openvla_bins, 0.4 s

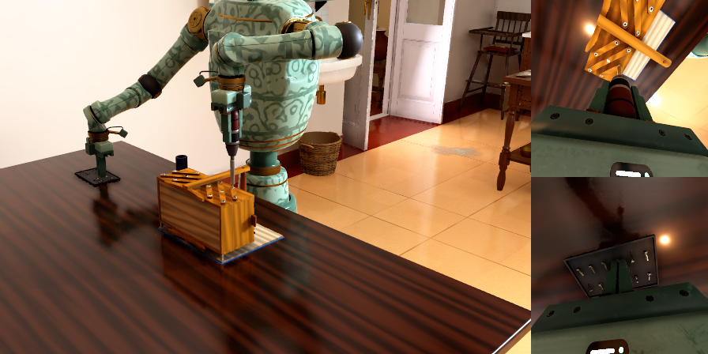R -563 -14 2097, -1 93 36, 64 29 -71, 2. L -84 -105 1535, -1 93 36, 51 -30 80, 35. Base. Camera 757, 1 -93 -36

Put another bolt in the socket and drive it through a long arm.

129 123 124 127 130 128 0 128 129 129 128 128 128 59 128 128 128
